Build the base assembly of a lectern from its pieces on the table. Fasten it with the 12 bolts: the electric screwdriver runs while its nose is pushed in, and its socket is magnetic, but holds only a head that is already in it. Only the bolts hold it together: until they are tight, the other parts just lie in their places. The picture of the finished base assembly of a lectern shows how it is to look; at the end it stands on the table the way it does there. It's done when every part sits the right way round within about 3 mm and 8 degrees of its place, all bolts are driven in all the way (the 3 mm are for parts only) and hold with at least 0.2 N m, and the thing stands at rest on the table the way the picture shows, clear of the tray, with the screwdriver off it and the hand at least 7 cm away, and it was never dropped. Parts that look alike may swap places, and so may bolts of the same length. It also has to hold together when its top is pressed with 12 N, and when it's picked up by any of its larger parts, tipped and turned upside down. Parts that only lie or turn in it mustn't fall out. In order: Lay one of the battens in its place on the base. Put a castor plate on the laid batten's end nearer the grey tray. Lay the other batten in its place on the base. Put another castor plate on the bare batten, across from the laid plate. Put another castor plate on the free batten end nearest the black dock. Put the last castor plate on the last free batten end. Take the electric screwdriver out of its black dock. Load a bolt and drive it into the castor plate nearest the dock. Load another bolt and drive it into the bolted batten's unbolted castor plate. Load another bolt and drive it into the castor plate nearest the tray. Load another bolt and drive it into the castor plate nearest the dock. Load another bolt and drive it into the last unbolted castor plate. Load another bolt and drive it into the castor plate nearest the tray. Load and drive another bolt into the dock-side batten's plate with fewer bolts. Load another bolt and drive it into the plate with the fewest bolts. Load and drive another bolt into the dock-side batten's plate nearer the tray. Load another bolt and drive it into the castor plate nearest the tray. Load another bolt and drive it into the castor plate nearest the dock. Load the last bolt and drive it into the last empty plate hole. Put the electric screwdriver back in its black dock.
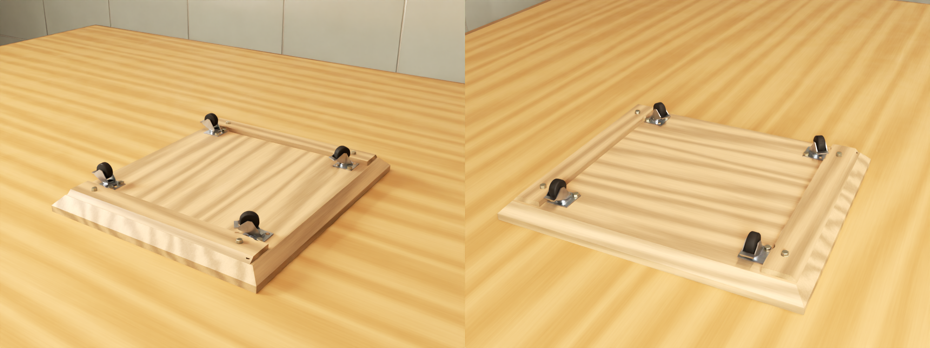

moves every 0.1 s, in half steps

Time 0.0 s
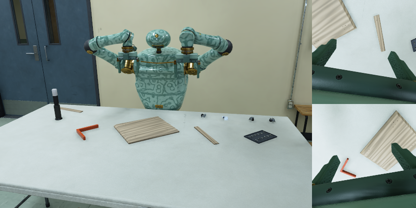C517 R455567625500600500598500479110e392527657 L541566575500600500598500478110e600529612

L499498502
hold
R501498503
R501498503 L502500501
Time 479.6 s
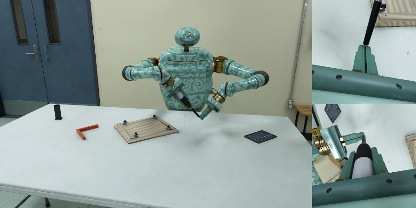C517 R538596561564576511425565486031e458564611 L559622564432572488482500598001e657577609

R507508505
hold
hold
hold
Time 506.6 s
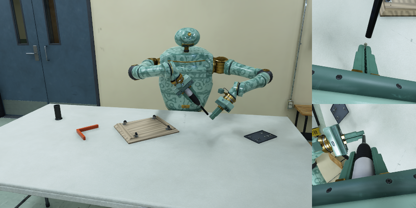C517 R550592559564576512425565486031e468562607 L573622563431571487482501598001e666575616

R508506503
R506506502
R505506504
R505504504
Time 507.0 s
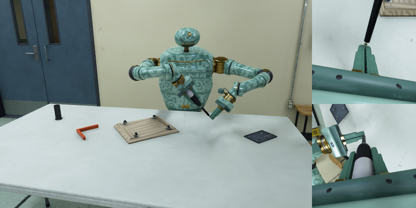C517 R551594559564576512425565486031e469563606 L574622563431571487482501598001e666575616

R504502501
R502502501
R503502503
R503500503
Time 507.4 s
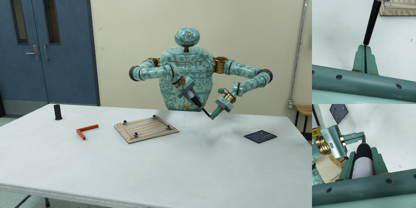C517 R552595559564576512425565486031e469564606 L574622563431572487482500598001e666575616

R499496502500500500500
R499496502
hold
L501498503
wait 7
R501498503
R503502503
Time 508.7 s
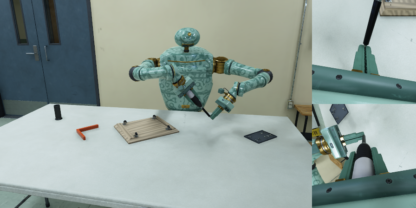C517 R552595559564576512425565486031e469564606 L574622563431571487482501598001e666575616

R505504504
R507504505
R508506503
R508506503
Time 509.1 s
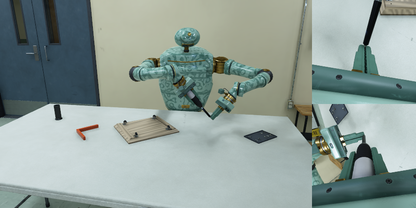C517 R553596560564576511425565486031e469564606 L574622563432572487482500598001e666575616

R508508503
R508508503
R507506505
hold
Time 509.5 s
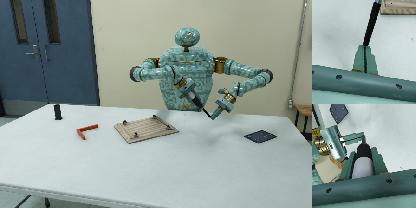C517 R553597560564576512425565486031e470565606 L574622563432572487482500598001e666575616

hold
hold
R506504502
hold
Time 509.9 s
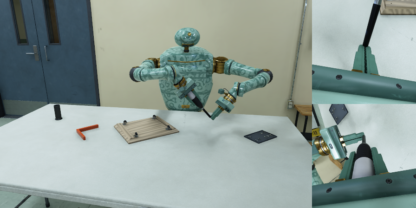C517 R554597560564576512425565486031e470565606 L574622563432572487482500598001e666575616

hold
hold
hold
R505502504500500500500
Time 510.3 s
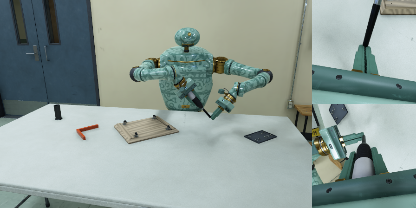C517 R554597560564576512425565486031e470565606 L574622563432572487482500598001e666575616

hold
hold
R503500503
R501498503 L494494500499500502515
